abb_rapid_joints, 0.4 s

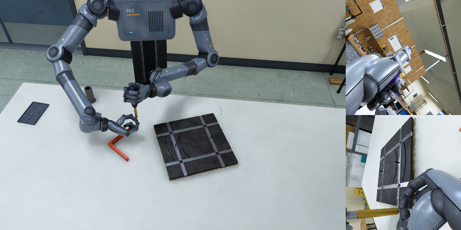R joints 36 49 -53 80 142 -60 21, 490 -63 91, -58 81 7, 65 51 -56, 0, tips 17 39 107, 24 51 109, 6 44 68, -13 42 61. L joints 10 23 -49 114 41 9 71, 480 -117 276, -5 -97 26, -98 -1 -21, 0, tips 70 -94 79, 25 -47 84, 6 -37 74, -13 -38 73. Torso joints 653. Base. Camera 1411 43 1087, -69 5 -73, 7 100 0
T_ROB_R: MoveAbsJ [36.1,49.4,-53.3,79.5,141.9,-59.8,21.2], vmax, fine, tool0;
T_ROB_R: g_MoveTo 0.0;
T_ROB_R: Set_thumb [17.2,39.4,107.2];
T_ROB_R: Set_index [24.2,50.6,108.9];
T_ROB_R: Set_middle [5.6,43.7,67.9];
T_ROB_R: Set_ring [-13.4,41.6,60.9];
T_ROB_L: MoveAbsJ [10.2,23.3,-49.0,113.6,40.8,8.7,71.0], vmax, fine, tool0;
T_ROB_L: g_MoveTo 0.0;
T_ROB_L: Set_thumb [69.7,-93.7,79.1];
T_ROB_L: Set_index [24.6,-47.0,83.8];
T_ROB_L: Set_middle [5.6,-37.2,73.5];
T_ROB_L: Set_ring [-12.8,-38.4,72.7];
Set_torso [653.5];
Set_base [0.0,0.0,0.0];

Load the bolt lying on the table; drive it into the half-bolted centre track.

T_ROB_R: MoveAbsJ [36.1,49.5,-53.3,79.6,141.9,-59.7,21.3], vmax, fine, tool0;
T_ROB_R: Set_thumb [18.8,41.3,106.8];
T_ROB_R: Set_index [24.4,47.3,106.3];
T_ROB_R: Set_middle [5.6,43.7,67.8];
T_ROB_R: Set_ring [-13.2,41.2,61.1];
T_ROB_L: MoveAbsJ [10.6,23.0,-49.0,113.1,40.9,8.6,70.9], vmax, fine, tool0;
T_ROB_L: Set_thumb [67.2,-95.3,79.3];
T_ROB_L: Set_index [24.7,-46.1,81.3];
T_ROB_L: Set_middle [5.6,-38.7,69.5];
T_ROB_L: Set_ring [-12.9,-39.2,69.7];
